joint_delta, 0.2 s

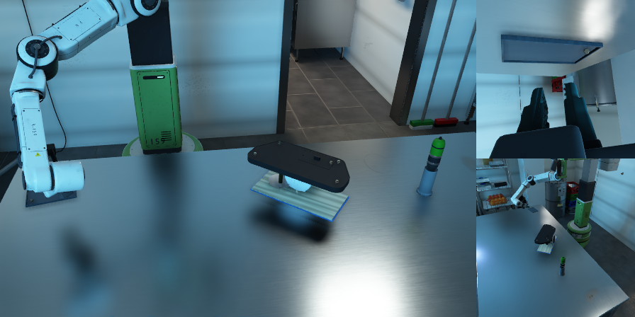R joints 50 79 -129 61 -98 102 158, 668 -281 88, -68 -43 -59, 58 -81 -8, 21. Torso joints 494. Base. Camera 1736 108 844, -83 12 -55, 14 99 0

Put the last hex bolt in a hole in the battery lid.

R524495468472474481487500 B500500500
